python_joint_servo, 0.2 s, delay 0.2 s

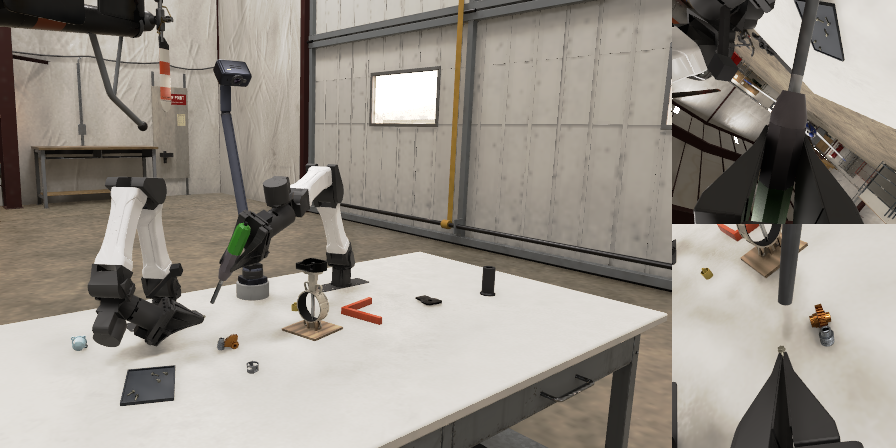R joints -44 17 133 69 43 50, 267 -297 64, 20 82 -54, 94 -31 -12, 1. L joints 57 33 72 5 74 24, 344 -256 208, 26 -91 -32, 79 39 -47, 30. Camera 1438 -815 511, -77 61 -17, 62 79 2
right.servo_j([-0.771, 0.292, 2.317, 1.207, 0.759, 0.880])
right.gripper.move(0.001)
left.servo_j([0.994, 0.572, 1.252, 0.088, 1.288, 0.427])
left.gripper.move(0.030)

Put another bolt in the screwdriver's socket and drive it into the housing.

right.servo_j([-0.796, 0.259, 2.406, 1.199, 0.687, 1.067])
right.gripper.move(0.000)
left.gripper.move(0.020)
